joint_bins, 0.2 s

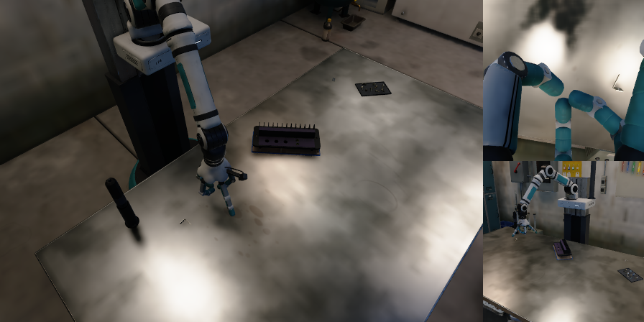R joints 19 54 88 -4 39 108, 615 -200 95, -2 -4 -100, -55 -83 4, 12, tips 0 -14 130, 110 -36 132, 8 11 130, -8 11 130, -109 -36 133. Torso joints 755. Base. Camera 1119 -578 973, -46 46 -76, 72 70 -1

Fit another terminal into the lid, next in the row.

138 138 114 132 132 175 5 128 127 128 126 129 130 129 128 128 128 128 128 132 129 131 128 128 128 128
